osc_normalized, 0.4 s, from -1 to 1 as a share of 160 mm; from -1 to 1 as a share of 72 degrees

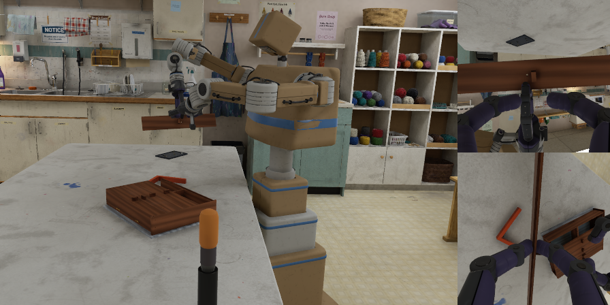R 402 -148 272, 0 42 -91, 0 91 42, 0, tips 0 -7 145, 0 7 146. L 418 -67 280, -1 -91 -42, 100 -1 0, 26, tips 0 22 130, 0 -21 130. Base. Camera 853 1459 506, -37 -90 -23, -93 38 3

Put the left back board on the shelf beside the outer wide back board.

[0.001, -0.003, -0.001, 0.000, 0.000, 0.000, 1.00, 0.000, 0.000, 0.000, 0.000, 0.000, 0.000, 0.014, -0.285, -0.126, -0.027, 0.013, -0.003, 0.58, 0.000, 0.000, 0.000, 0.000, 0.000, 0.000, 0.000, 0.000, 0.000]
